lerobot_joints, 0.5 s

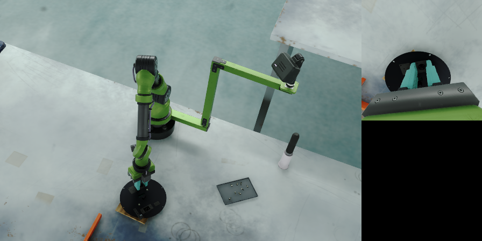R joints 2 24 18 121 -23 44 -44, 340 83 800, -1 0 -100, -83 56 1, 25. Camera 1297 494 2383, -64 -19 -75, -37 92 9
{"j1.pos": 1.6, "j2.pos": 23.8, "j3.pos": 17.6, "j4.pos": 120.6, "j5.pos": -22.7, "j6.pos": 44.0, "j7.pos": -43.8, "grip.pos": 27}

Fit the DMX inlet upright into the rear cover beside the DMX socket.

{"j1.pos": 1.7, "j2.pos": 23.5, "j3.pos": 17.7, "j4.pos": 120.6, "j5.pos": -22.7, "j6.pos": 44.3, "j7.pos": -44.0, "grip.pos": 43}
